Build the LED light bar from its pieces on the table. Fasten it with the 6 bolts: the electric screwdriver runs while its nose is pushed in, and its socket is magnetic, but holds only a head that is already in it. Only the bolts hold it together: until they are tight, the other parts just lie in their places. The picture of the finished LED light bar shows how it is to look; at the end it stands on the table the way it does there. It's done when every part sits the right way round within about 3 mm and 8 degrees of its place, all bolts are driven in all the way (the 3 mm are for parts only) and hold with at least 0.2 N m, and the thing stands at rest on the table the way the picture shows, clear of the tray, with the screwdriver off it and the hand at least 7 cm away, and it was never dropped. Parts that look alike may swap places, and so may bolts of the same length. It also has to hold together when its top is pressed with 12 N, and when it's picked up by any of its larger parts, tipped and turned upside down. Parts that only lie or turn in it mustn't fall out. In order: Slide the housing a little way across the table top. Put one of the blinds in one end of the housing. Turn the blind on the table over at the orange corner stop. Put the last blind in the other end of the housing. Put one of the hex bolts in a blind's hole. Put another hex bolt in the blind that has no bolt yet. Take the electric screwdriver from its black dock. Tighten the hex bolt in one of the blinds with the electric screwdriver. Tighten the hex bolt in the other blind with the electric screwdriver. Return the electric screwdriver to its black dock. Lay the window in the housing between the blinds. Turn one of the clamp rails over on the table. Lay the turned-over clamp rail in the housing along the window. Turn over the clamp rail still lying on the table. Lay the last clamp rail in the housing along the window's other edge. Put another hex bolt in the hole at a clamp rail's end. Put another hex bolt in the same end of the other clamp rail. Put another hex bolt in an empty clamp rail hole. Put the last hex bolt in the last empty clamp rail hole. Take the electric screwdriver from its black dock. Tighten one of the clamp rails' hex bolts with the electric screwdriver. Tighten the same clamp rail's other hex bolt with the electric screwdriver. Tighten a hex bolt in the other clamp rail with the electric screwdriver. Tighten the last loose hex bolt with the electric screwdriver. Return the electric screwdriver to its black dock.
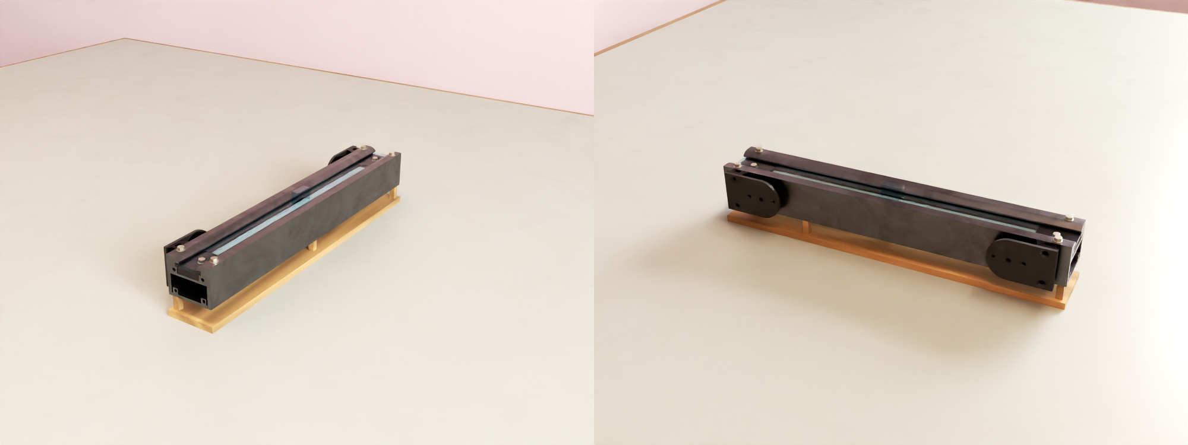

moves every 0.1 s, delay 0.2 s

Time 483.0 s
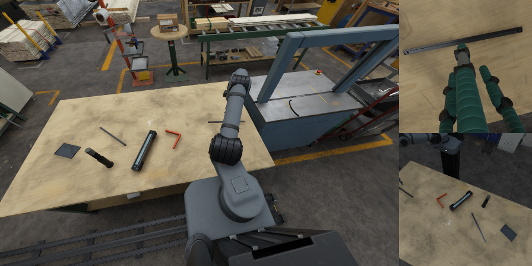C556 R556687427499600499584501555053e542589375

R462514502500516500486
R457517501500518500500
R454518501500519500494
R454520500500519500500
R458521501501518500495
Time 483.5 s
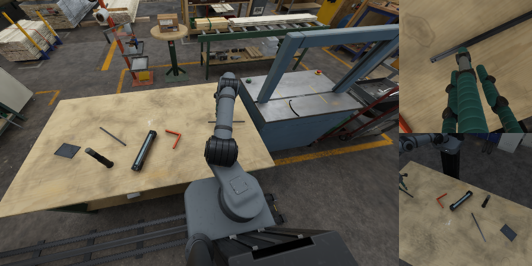C556 R537695427499600499596501529037e531593376

R465523501501516499500
R477523502500511500500
R489522502
R500517502
R501512501
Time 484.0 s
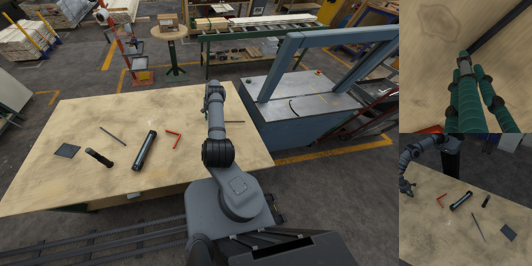C556 R519706427500600499600500503028e518603376

R500507500501500500500
hold
hold
hold
hold
